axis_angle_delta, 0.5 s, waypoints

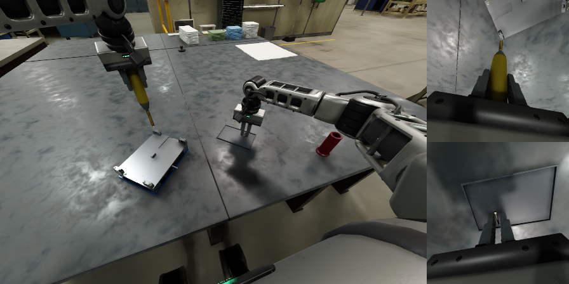R 520 -301 15, 0 0 -100, 68 74 0, 11. L 613 61 245, 30 5 -95, -17 99 0, 34. Base. Head -18 47. Camera 116 -25 459, 65 -21 -73, -31 -95 0

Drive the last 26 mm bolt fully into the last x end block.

right position: -0.1 0.1 -0.1; rotation: 0.21 0.04 -0.98 0.6; gripper: 0.0
left position: 0.0 0.0 0.2; rotation: -0.95 -0.31 0.05 0.6; gripper: 0.0
base: 0.0 0.0 0.0
head: 0.1 0.0
